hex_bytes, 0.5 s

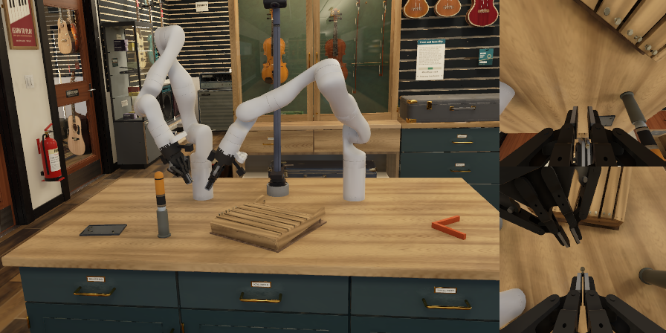R -258 461 1712, 44 90 -7, -42 14 -89, 2. L -168 485 1701, -50 87 7, -14 0 -99, 14. Camera 633, -1 24 97, 100 4 0

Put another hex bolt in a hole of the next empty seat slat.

8797C0AB68759FE471FFF800800800800800800D5C
